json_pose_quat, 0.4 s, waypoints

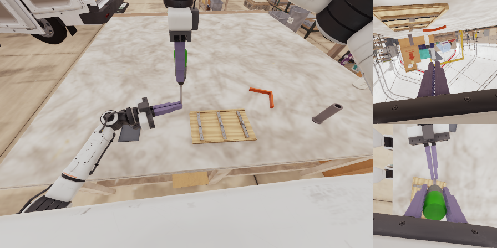R 506 -25 298, 0 3 -100, 100 -1 0, 37. L 504 -15 151, 26 -96 -7, 97 26 0, 3. Base. Camera 141 -8 538, 56 -6 -82, -11 -99 0
{"right": {"position": [0.506, -0.025, 0.298], "rotation": [0.008, -0.712, -0.702, -0.010], "gripper": 0.037}, "left": {"position": [0.504, -0.015, 0.151], "rotation": [0.543, 0.446, 0.579, -0.414], "gripper": 0.003}, "base": [0.000, 0.000, 0.000]}

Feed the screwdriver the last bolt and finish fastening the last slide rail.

{"right": {"position": [0.507, -0.025, 0.295], "rotation": [0.008, -0.712, -0.702, -0.009], "gripper": 0.027}, "left": {"position": [0.503, -0.016, 0.152], "rotation": [0.547, 0.443, 0.577, -0.414], "gripper": 0.005}}
